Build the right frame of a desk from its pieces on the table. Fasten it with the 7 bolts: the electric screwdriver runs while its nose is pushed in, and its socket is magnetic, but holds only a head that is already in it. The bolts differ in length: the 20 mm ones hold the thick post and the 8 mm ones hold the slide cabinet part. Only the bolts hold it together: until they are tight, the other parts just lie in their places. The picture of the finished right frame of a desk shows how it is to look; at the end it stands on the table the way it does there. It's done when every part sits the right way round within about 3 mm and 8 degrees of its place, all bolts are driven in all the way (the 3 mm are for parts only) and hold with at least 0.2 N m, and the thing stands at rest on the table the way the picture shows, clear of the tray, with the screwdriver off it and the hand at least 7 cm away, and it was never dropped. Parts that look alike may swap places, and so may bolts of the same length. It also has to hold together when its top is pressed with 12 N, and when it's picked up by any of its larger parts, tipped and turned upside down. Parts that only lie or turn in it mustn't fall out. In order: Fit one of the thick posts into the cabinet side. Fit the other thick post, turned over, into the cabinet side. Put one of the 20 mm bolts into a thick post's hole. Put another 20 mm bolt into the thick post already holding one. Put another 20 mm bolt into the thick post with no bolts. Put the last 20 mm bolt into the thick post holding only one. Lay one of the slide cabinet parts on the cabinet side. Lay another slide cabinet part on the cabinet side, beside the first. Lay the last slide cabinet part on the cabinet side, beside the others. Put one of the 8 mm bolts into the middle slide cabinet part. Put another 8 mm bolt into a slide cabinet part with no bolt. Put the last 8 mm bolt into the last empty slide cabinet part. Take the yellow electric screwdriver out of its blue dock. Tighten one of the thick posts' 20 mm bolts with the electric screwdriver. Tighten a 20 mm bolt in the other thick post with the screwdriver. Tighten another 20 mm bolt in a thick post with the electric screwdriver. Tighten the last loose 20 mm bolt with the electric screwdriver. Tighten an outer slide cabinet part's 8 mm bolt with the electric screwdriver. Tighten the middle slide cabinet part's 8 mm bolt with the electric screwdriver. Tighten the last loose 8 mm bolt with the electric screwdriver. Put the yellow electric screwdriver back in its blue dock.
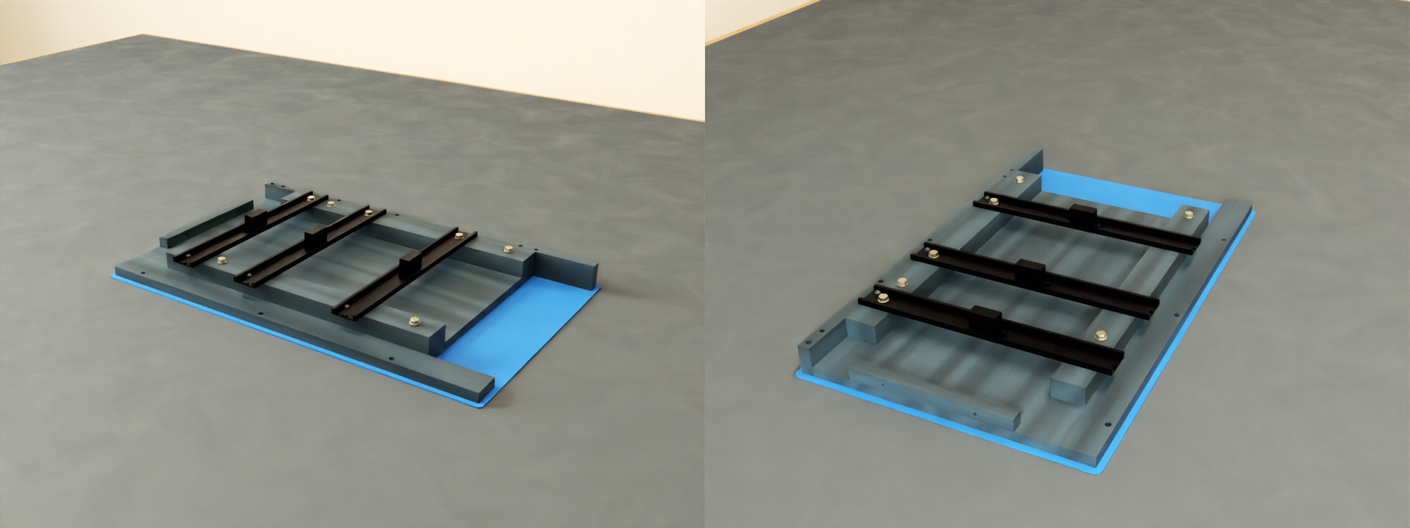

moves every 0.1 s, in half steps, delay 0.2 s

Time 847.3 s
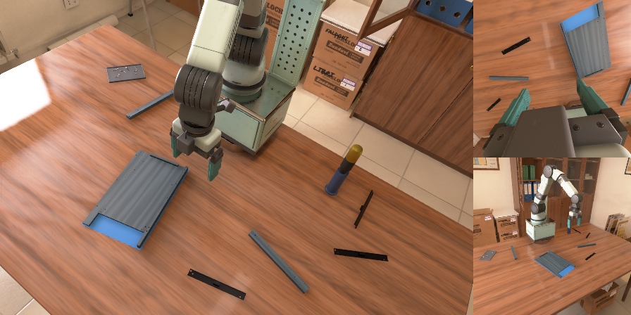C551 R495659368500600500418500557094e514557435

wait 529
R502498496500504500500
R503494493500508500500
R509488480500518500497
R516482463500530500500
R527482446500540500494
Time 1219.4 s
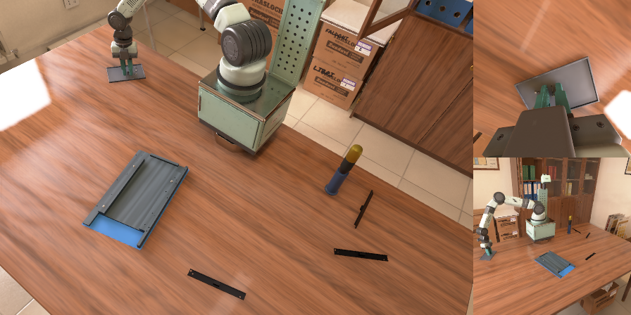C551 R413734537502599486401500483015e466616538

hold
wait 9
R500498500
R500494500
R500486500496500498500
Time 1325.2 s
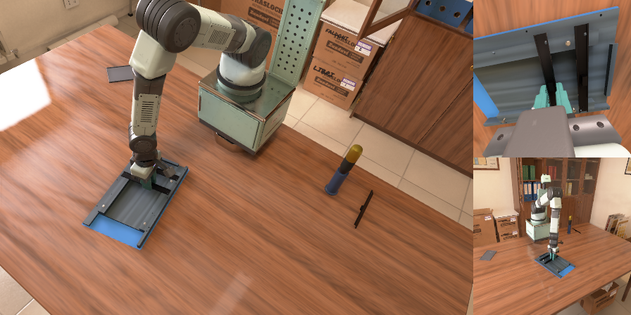C551 R458730398500600500535500594018e477592408

hold
hold
hold
R500502500500500500515
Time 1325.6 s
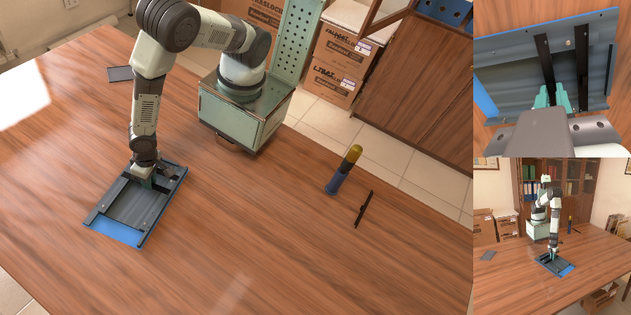C551 R458730398500600500535500594018e477592408

hold
R500502500500500500504
hold
hold
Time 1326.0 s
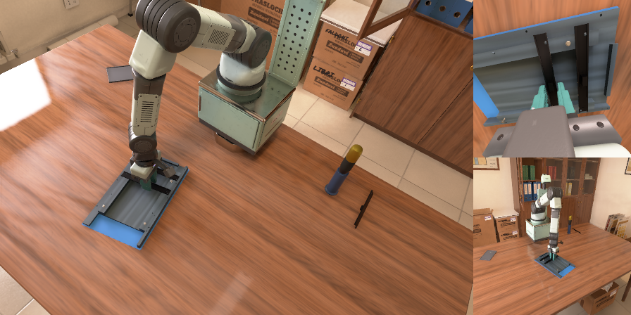C551 R458730398500600500535500594033e476593408

hold
R500500500500500500504
hold
R500500500500500500505
hold
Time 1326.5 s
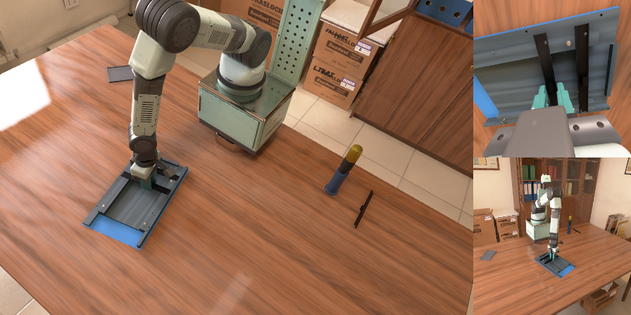C551 R458730398500600500535500594022e476593408

hold
R500496500
R500490500500500500510
R500480500
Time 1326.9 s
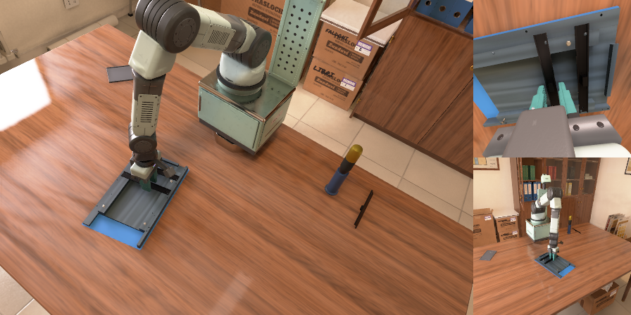C551 R458730398500600500535500594027e476593408

R500472500500500500507
R500470500
R500476500
R500488500
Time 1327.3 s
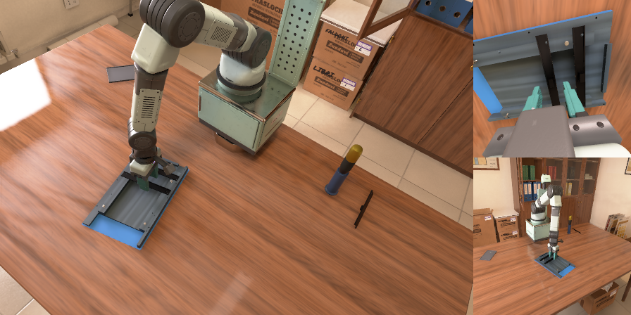C551 R458725398500600500535500594044e479588410

hold
R500500500
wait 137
R503498499
R506492496500496500500
R515484489500490500500
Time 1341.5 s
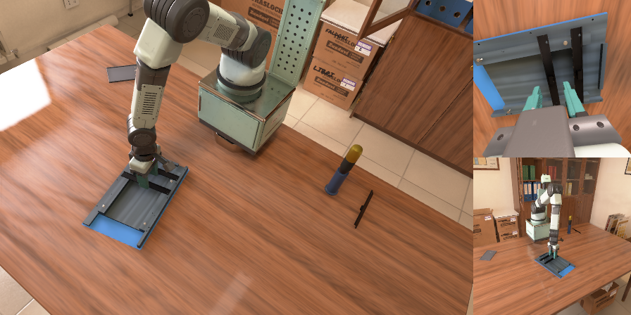C551 R458723398500600500535500594044e481587410

R535476480500484500500
R554472471500478500500
R570472464500476500500
R584474460500474500500
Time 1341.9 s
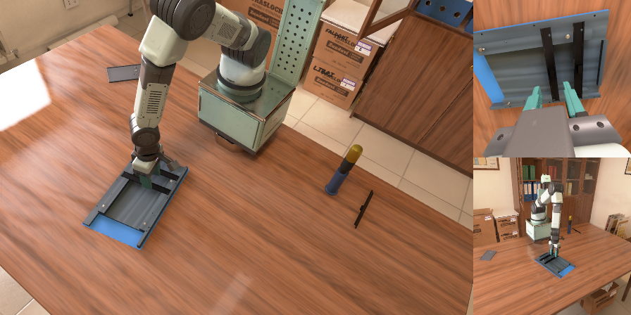C551 R463720395500600500527500596044e488583409

R591478460500476500500
R594482462500476500500
R598486464500478500500
R600488469500478500500
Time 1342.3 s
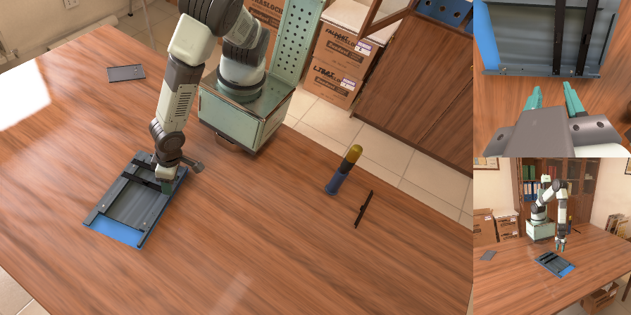C551 R481714387500600500510500600044e503579406

R601488471500478500500
R601490473500478500500
R602494474500478500500
R605494477501478498500
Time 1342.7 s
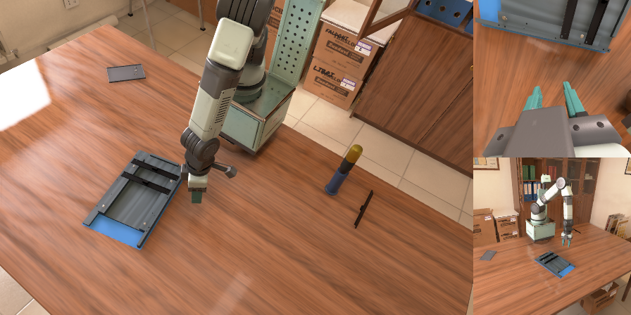C551 R502712380500600500494500600044e520577405

R606496482501480498500
R601498487500480500500
R603500487500480500500
R604500490498480499500
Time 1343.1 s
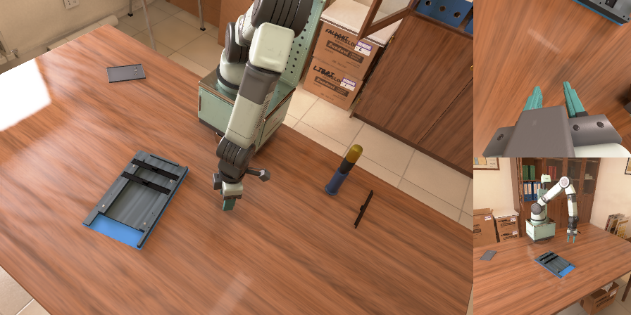C551 R524711376500600500478500598044e536577406

R605498493498482499500
R603498492500482500500
R609500494500480500500
R607502498501480498500
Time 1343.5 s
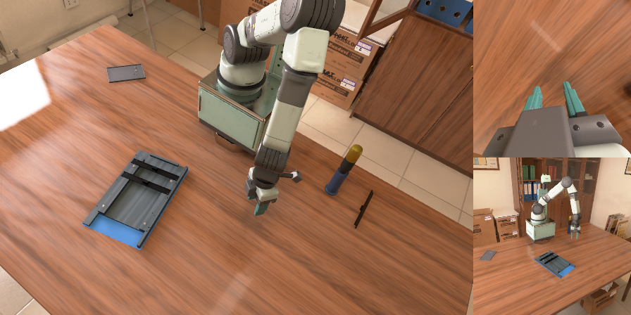C551 R545710374500600499465500594044e551578409

R608500502501482498500
R604500505500484500500
R605502510500482500500
R601504513500482500500
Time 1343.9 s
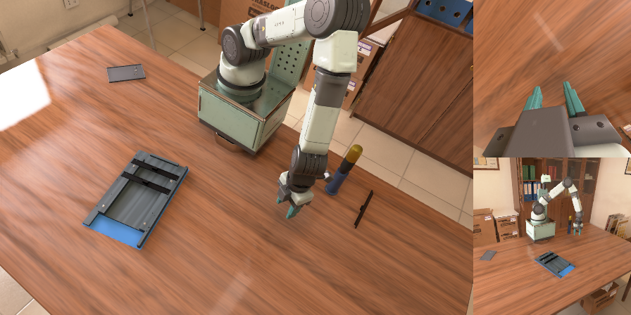C551 R568711374500600500452500588044e565581414

R601504517500484500500
R605504523500482500500
R606504526499482497500
R603506529499484497500
